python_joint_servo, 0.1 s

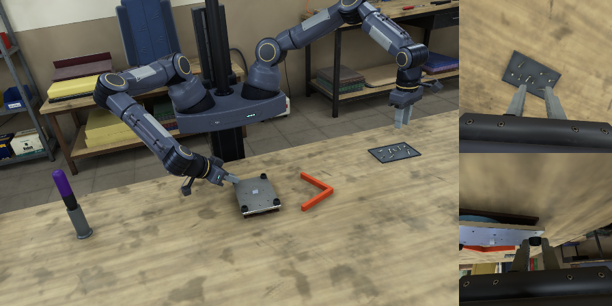R joints 35 71 39 81 -17 58 72, 480 -96 56, -26 72 -65, -94 -34 0, 19. L joints 52 48 40 70 -51 68 14, 504 496 133, 0 0 -100, 34 -94 0, 30. Torso joints 539. Base. Camera 1398 -246 688, -85 14 -50, 23 97 -12
right.servo_j([0.605, 1.246, 0.677, 1.406, -0.292, 1.016, 1.257])
right.gripper.move(0.019)
left.servo_j([0.915, 0.843, 0.693, 1.225, -0.895, 1.192, 0.244])
left.gripper.move(0.030)
torso.move(0.539)
base.move(0.000, 0.000, 0.000)

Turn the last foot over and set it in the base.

right.servo_j([0.605, 1.250, 0.674, 1.407, -0.294, 1.012, 1.255])
right.gripper.move(0.000)
